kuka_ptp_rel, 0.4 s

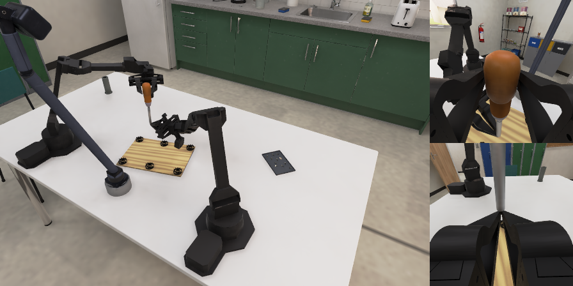R joints 52 23 108 112 46 46, 283 42 897, -10 96 -25, 99 10 1, 2. L joints 39 23 75 81 97 82, 277 38 1070, -73 -67 -13, -68 74 2, 37. Camera -491 -757 1633, 68 40 -62, 52 -86 0

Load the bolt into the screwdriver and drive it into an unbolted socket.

R: GRIP(16.7)
L: PTP_REL {A1 0.08, A2 0.13, A3 -0.23, A4 -0.15, A5 0.13, A6 0.21}
L: GRIP(32.4)
